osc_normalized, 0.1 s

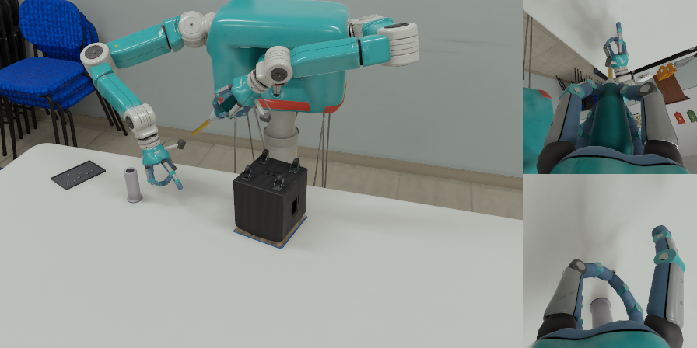R 391 -284 820, 15 31 -94, 85 -53 -4, 0, tips 0 -5 111, 75 0 122, 0 6 111, -76 0 121. L 385 -93 1081, -12 -72 -69, 95 12 -28, 26, tips 0 20 122, 20 0 122, 0 -20 122, -21 0 122. Base. Camera 1589 265 1693, -82 -17 -55, -20 98 -1

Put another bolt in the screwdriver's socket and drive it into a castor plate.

[-0.042, -0.042, 0.076, 0.121, -0.081, 0.047, 1.00, 0.000, 0.000, 0.000, 0.000, 0.000, 0.000, 0.000, 0.000, 0.000, 0.000, 0.000, 0.000, -0.002, -0.116, -0.068, 0.000, 0.000, 0.000, 0.82, 0.000, 0.000, 0.000, 0.000, 0.000, -0.006, 0.000, 0.000, 0.000, 0.000, 0.000, -0.006, 0.000, 0.000, 0.000]
